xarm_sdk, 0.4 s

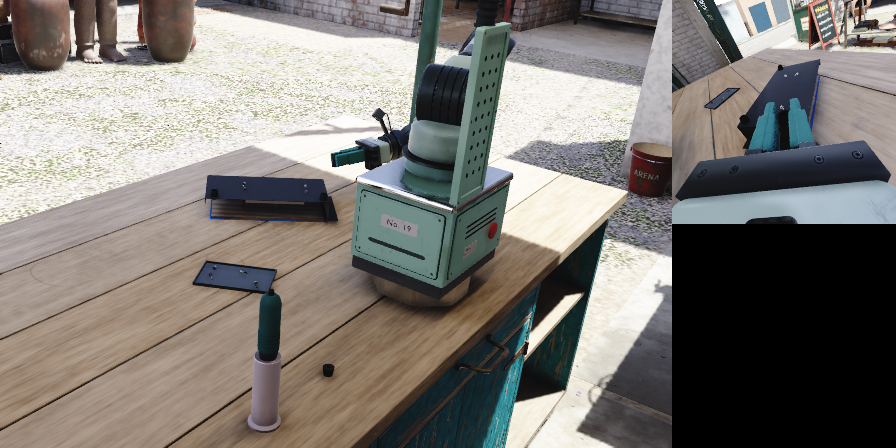R 377 -234 873, 47 87 -14, 86 -49 -13, 17. Camera -594 1245 1478, 50 -77 -40, -82 -57 8
arm.set_servo_cartesian([377.5, -233.9, 872.7, -136.8, -78.8, 17.7])
arm.set_gripper_position(156)

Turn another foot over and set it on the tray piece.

arm.set_servo_cartesian([402.9, -207.1, 851.7, -126.4, -87.6, 6.1])
arm.set_gripper_position(0)
